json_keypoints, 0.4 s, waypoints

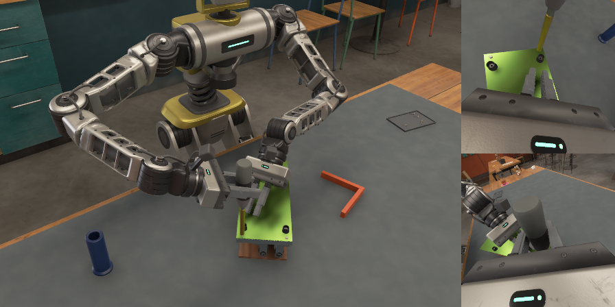R 497 -266 215, 35 87 -34, 93 -37 1, 33. L 457 -223 92, 31 -67 -67, -91 -42 0, 13. Base. Camera 998 -710 785, -64 50 -59, 61 79 1
{"right": {"points": [454.6, -371.4, 255.4, 471.9, -256.7, 214.7, 521.2, -276.3, 215.0]}, "left": {"points": [419.3, -141.7, 172.2, 442.2, -229.5, 92.0, 471.8, -215.7, 92.0]}, "base": [0.0, 0.0, 0.000]}

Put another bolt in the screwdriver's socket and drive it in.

{"right": {"points": [454.9, -371.2, 251.2, 476.5, -258.6, 209.8, 516.6, -274.4, 210.0]}, "left": {"points": [419.1, -141.8, 166.3, 441.9, -229.6, 86.1, 471.5, -215.8, 86.1]}, "base": [-0.1, 0.0, 0.000]}
